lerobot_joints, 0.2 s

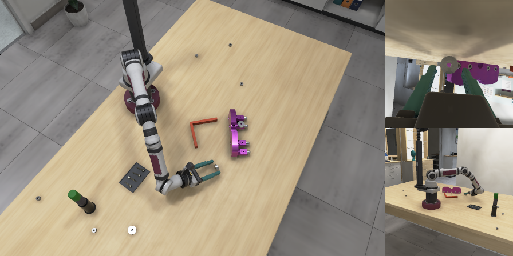R joints 43 78 65 37 96 8, 476 -142 30, 47 80 -38, -86 50 0, 46. Camera 629 -577 1158, -25 43 -87, 86 51 0
{"j1.pos": 42.8, "j2.pos": 77.6, "j3.pos": 64.6, "j4.pos": 37.4, "j5.pos": 95.9, "j6.pos": 8.5, "grip.pos": 57}

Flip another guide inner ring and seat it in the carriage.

{"j1.pos": 42.6, "j2.pos": 79.2, "j3.pos": 62.9, "j4.pos": 37.6, "j5.pos": 95.8, "j6.pos": 8.6, "grip.pos": 57}
